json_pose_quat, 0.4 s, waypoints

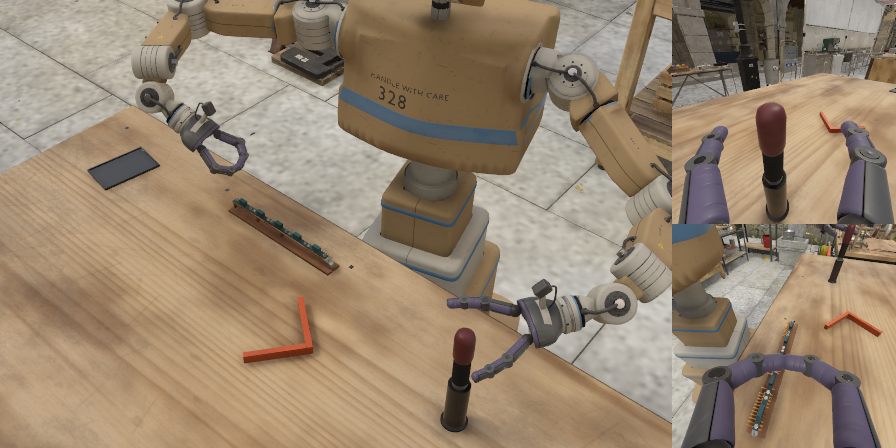R 332 -302 170, 1 87 -50, 100 -1 1, 0, tips 0 -6 130, 0 5 130. L 584 280 203, 57 -80 -17, -81 -58 2, 126, tips 0 74 146, 0 -74 147. Base. Camera 1392 469 1178, -66 -34 -67, -45 89 -1
{"right": {"position": [0.332, -0.302, 0.170], "rotation": [0.351, -0.614, -0.610, -0.357], "gripper": 0.000, "thumb": [0.000, -0.006, 0.130], "index": [0.000, 0.005, 0.130]}, "left": {"position": [0.584, 0.280, 0.203], "rotation": [0.302, 0.682, -0.344, 0.570], "gripper": 0.126, "thumb": [0.000, 0.074, 0.146], "index": [0.000, -0.074, 0.147]}, "base": [0.000, 0.000, 0.000]}

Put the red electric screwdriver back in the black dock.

{"right": {"position": [0.332, -0.302, 0.171], "thumb": [0.000, -0.005, 0.128], "index": [0.000, 0.000, 0.127]}, "left": {"position": [0.557, 0.317, 0.229], "rotation": [0.303, 0.682, -0.345, 0.570], "index": [0.000, -0.073, 0.147]}}
